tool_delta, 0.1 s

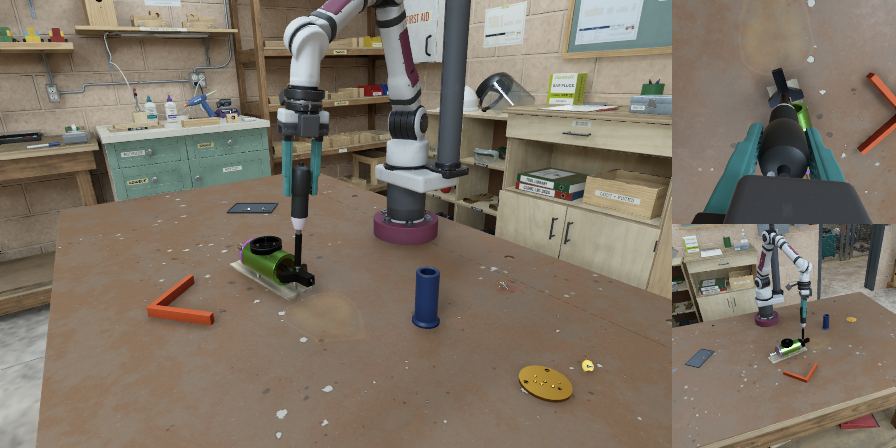R -71 192 708, -10 99 1, -92 -9 -37, 37. Camera 408, -1 35 94, 100 3 0

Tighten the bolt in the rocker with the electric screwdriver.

R500500502500500500490
